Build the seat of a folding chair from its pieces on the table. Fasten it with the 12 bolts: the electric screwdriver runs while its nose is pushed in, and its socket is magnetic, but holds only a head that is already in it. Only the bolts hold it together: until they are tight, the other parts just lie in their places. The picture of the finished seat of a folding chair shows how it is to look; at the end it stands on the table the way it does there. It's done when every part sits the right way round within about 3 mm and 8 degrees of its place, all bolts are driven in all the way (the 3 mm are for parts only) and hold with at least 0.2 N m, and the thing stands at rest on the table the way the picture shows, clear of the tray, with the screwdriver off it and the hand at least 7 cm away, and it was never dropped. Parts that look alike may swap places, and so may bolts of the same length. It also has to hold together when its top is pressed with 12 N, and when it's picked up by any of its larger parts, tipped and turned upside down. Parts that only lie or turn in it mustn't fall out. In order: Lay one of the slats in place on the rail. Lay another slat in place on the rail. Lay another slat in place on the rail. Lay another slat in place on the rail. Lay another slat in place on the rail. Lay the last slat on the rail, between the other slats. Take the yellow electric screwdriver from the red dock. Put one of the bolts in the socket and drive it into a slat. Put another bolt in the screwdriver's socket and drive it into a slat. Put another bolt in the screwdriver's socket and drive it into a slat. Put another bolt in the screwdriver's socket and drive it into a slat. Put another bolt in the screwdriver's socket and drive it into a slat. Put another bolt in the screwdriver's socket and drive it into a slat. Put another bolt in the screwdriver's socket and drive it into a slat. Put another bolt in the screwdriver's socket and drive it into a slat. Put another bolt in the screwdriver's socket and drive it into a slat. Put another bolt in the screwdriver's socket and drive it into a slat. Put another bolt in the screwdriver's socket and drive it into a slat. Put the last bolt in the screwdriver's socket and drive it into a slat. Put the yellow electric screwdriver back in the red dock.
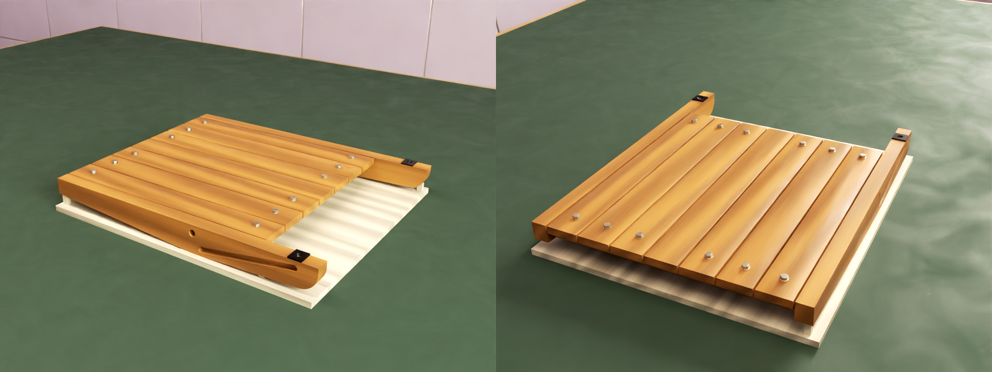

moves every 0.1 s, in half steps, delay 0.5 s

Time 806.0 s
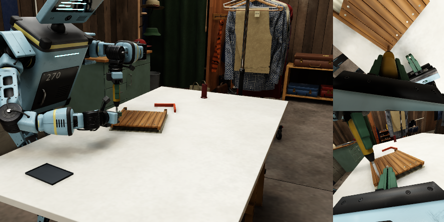C517 R448613616541515590591500458002e349601557 L442597635500600499530499405034e462549709

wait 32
L500494500
L500478500
L500460497
L501456488
L505458476500502500500
L509450457502504501500
L514436441500506500500
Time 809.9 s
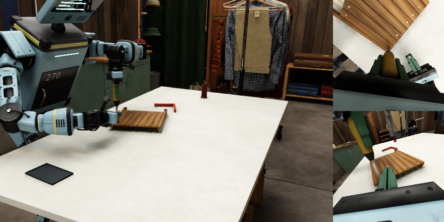C517 R448613616541515590591500458002e349601557 L442595635500600499530499405034e462548709

L517426438498508499500e473452442
L519430442498508499500
L515454456
L510482473500502500500
L507498488
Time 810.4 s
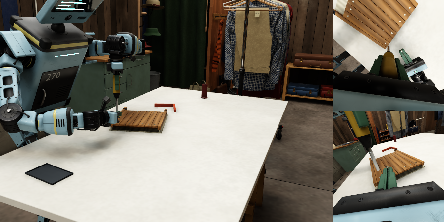C517 R448613616541515590591500458002e349601557 L444582626499600500527500404034e459541700

L501506496
L500512500
L500516500
L500516500
R500498500 L502514501
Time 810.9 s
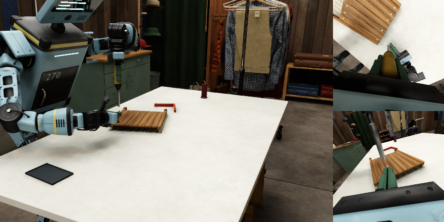C517 R448613616541515590591500458002e349600557 L447572616499600500523500403034e454535691

L502510501
L500508503
L499506502
L500508500
R500496500 L498510499
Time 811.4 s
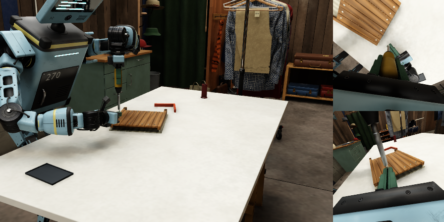C517 R448612616541515590591500458002e349600557 L448577616500600500523500403034e455537691

L500512497
L501514498
L501514498
L501512498
L500510500
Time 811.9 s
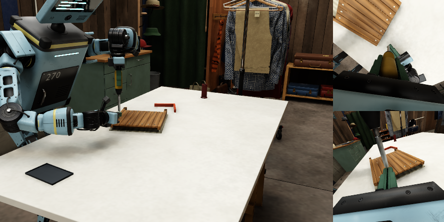C517 R448613616541516590591501458002e349600557 L448578616500600499523499403034e455538691

hold
hold
hold
hold
L500502500
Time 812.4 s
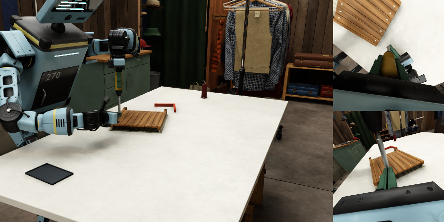C517 R448613616542516590591501458002e349600557 L448579615499600500524500403034e455539691

L501496498
hold
hold
L498504499498502499500
hold
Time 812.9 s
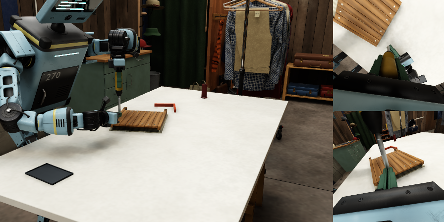C517 R448613616542516590591501458002e349600557 L448579616500600500524500403034e455539691

hold
hold
hold
hold
hold
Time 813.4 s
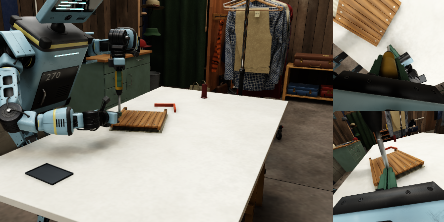C517 R448613616541516590591500458001e349600557 L448578616500600500523500403034e455538691

hold
hold
R500498500500500500514
hold
hold
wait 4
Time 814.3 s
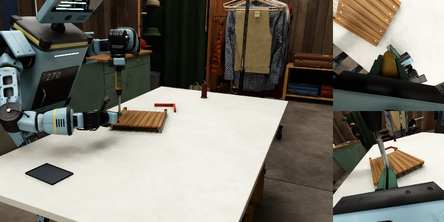C517 R448613616541516590591501458015e349600557 L448578615500600500523500403034e455538691

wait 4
L500488500
L503474500
R494498491 L503476510e503482510
R486496475e485490484 L501492528
R475496464488500499500 L500520547
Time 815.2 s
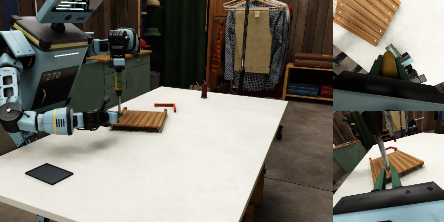C517 R448613616541516590591500458015e349600557 L448579615500600499523499403034e455539691

R463496455471498498500 L498540556
R456506455460494500500 L500554557
R457502453454492498500 L502542551
R457500458454490498500 L502530541
R455498459453488500500 L501520526
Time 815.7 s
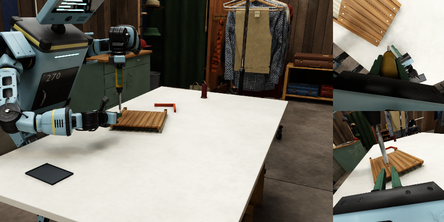C517 R446612612542516589591500458015e346598553 L448576619500600499523499403034e457537697

R457498458453488503500 L500510513
R459500455453486503500
R456500455455484504500
R455498457455484504500
R457496458456482505500
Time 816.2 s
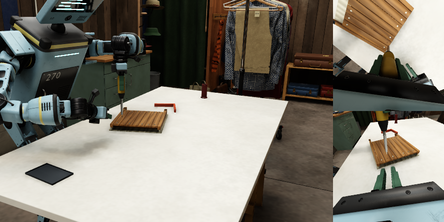C517 R435612600537549579593483467015e338583542 L449587633500600499523499403034e462544708

R457492458458480506500
R457494458457480508500e497464490
R458496456457480511500
R456496455459478512500
R453496453459478512500
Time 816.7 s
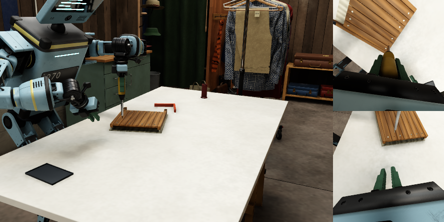C517 R422612587525582552597476492015e334572538 L449588633500600499523499403034e462544709

R455494457460480513500
R462494464468482513500
R473496472477486510500
R483496482485492506500
R492498491492496504500
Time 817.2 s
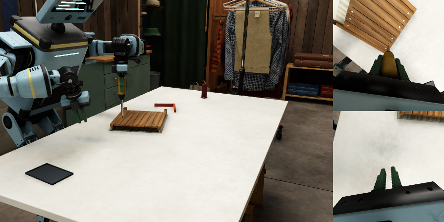C517 R411611576511597523597485517015e333564536 L449588633500600499523499403034e462544709

R497500498
hold
hold
hold
hold
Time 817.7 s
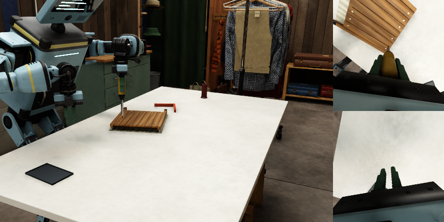C517 R403609568501600500595499531015e333562535 L449588633500600499523499403034e462544709

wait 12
L500500500
L503510500
L508520499
L507522500
L503518500
L500514500
L498510499
L498508499
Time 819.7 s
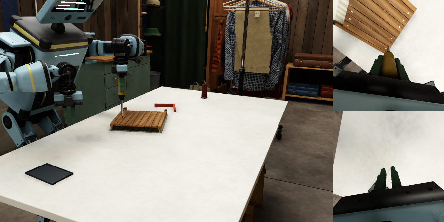C517 R403609568501600500595499531015e333562535 L449590633500600499523499403034e462546709

L498506499
L499506502
L499508502
L502510501
L502510501
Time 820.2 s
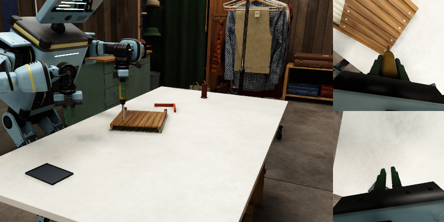C517 R403609568501600500595499531015e333562535 L450595633500600499523499403034e462548709

hold
R500500500 L500508503
L499508504
hold
R500500500
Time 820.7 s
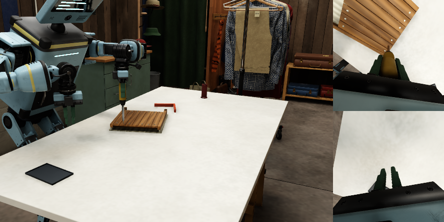C517 R403609568501600500595499531015e333562535 L450596633500600499523499403034e462549709

L500508503
L502508501
hold
hold
hold
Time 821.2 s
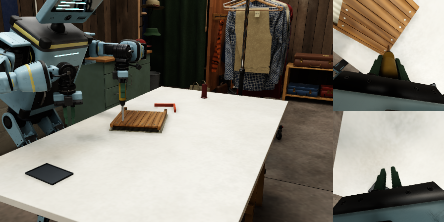C517 R403609568501600500595499531015e333562535 L449596633499600498523499403034e463549710

hold
hold
hold
hold
hold
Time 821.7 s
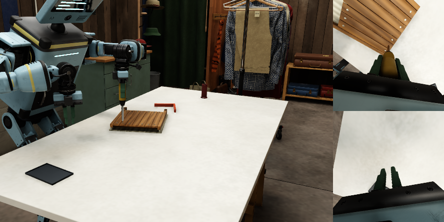C517 R403609568501600500595499531015e333562535 L449596633499600499523499403034e462549710

L504506501
L504500501
L503492502
L502490501
L500488500
